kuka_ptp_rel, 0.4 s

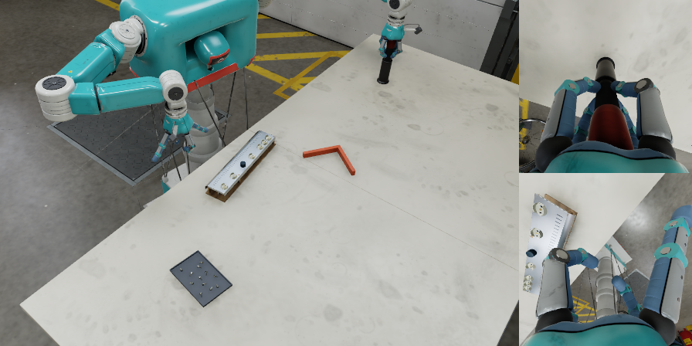R joints 63 78 -58 134 -90 87 66, 340 -290 140, 0 0 -100, -100 -6 0, 30, tips 0 -22 111, 95 0 110, 0 22 111, -95 0 110. L joints 56 99 -70 82 -75 74 -11, 393 630 123, 0 0 -100, 99 -12 0, 23, tips 0 19 120, 18 0 120, 0 -17 120, -18 0 120. Torso joints 390. Base. Camera 1307 -829 1091, -54 47 -70, 66 75 0

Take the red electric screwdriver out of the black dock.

R: PTP_REL {A1 -0.09, A2 0.18, A3 0.04, A4 0.12, A5 0.00, A6 -0.11, A7 -0.05}
R: GRIP(30.2)
L: PTP_REL {A1 0.61, A2 0.68, A3 0.48, A4 0.45, A5 0.09, A6 1.08, A7 0.14}
L: GRIP(7.8)
L: SET_index({index_x 0.0, index_y 1.0, index_z 0.2})
L: SET_middle({middle_x -1.0, middle_y 0.0, middle_z 0.1})
L: SET_ring({ring_x 0.0, ring_y 1.0, ring_z 0.1})
